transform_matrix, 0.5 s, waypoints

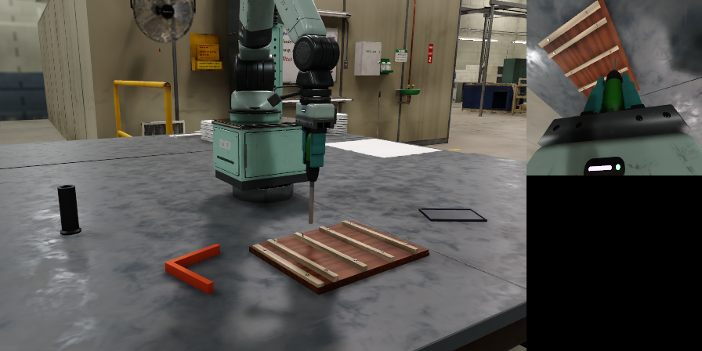R 416 -112 195, 0 0 -100, -98 21 0, 29. Camera 1164 -663 371, -85 48 -22, 50 87 0
matrix: -0.207 -0.978 -0.004 0.416 -0.978 0.207 0.000 -0.112 0.000 0.004 -1.000 0.195; gripper: 0.029

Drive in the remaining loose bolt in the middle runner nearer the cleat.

matrix: -0.208 -0.978 -0.004 0.417 -0.978 0.208 -0.002 -0.133 0.003 0.004 -1.000 0.185; gripper: 0.000
